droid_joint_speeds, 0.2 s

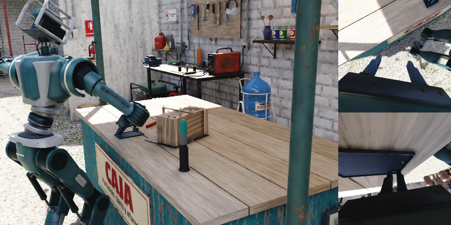R joints 23 55 -49 113 -95 55 127, 364 -132 21, 4 68 -73, -100 7 0, 12. L joints 104 82 -88 114 -70 87 -36, 391 324 274, 11 -32 -94, -94 -34 0, 69. Torso joints 367. Base. Camera -1024 -1475 599, 79 56 -24, 57 -82 -3

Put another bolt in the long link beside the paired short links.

[-0.02, 0.00, 0.00, -0.02, 0.02, -0.04, -0.05, 0.89, 0.00, 0.00, 0.00, 0.00, 0.00, 0.00, 0.00, 0.37, 0.000, 0.000, 0.000, 0.00]
